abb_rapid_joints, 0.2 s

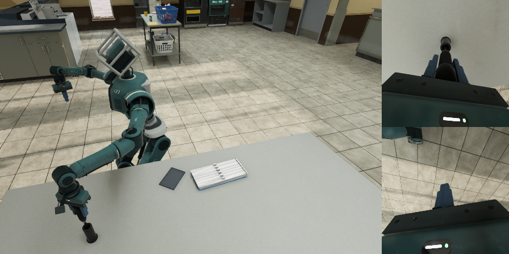R joints 80 70 -59 114 -84 111 -57, 388 -336 262, 0 0 -100, 98 19 0, 0. L joints 98 67 -97 52 -88 92 31, 471 607 196, 0 0 -100, 72 -69 0, 35. Torso joints 358. Base. Camera 376 1312 999, -43 -70 -57, -85 52 0
T_ROB_R: MoveAbsJ [79.7,69.8,-58.9,113.6,-84.5,111.1,-57.3], vmax, fine, tool0;
T_ROB_R: g_MoveTo 0.0;
T_ROB_L: MoveAbsJ [98.2,67.2,-96.7,52.1,-88.2,92.5,30.6], vmax, fine, tool0;
T_ROB_L: g_MoveTo 34.6;
Set_torso [357.9];
Set_base [0.0,0.0,0.0];

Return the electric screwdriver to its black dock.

T_ROB_R: MoveAbsJ [79.6,69.9,-58.8,113.7,-84.5,111.1,-57.3], vmax, fine, tool0;
T_ROB_L: MoveAbsJ [94.3,67.8,-96.8,53.1,-87.2,88.4,31.0], vmax, fine, tool0;
T_ROB_L: g_MoveTo 0.0;
